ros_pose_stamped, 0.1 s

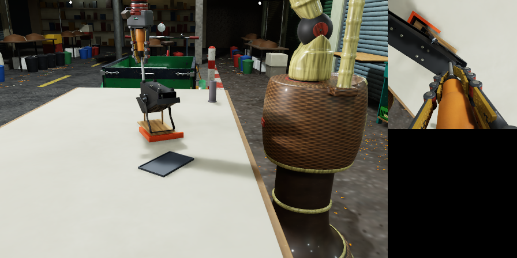R 701 17 267, -1 -3 -100, 91 -42 0, 25. Base. Camera 454 1289 400, 3 -95 -31, -100 -3 1
pose: {position: {x: 0.7009, y: 0.0168, z: 0.2665}, orientation: {x: 0.842, y: 0.539, z: -0.011, w: 0.009}}
gripper: {position: 0.0249}
base: {forward: 0.0000, left: 0.0000, turn_left: 0.000}

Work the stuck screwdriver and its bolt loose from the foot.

pose: {position: {x: 0.7002, y: 0.0171, z: 0.2652}, orientation: {x: 0.842, y: 0.538, z: -0.006, w: 0.042}}
gripper: {position: 0.0059}
base: {forward: -0.0001, left: 0.0000, turn_left: 0.000}
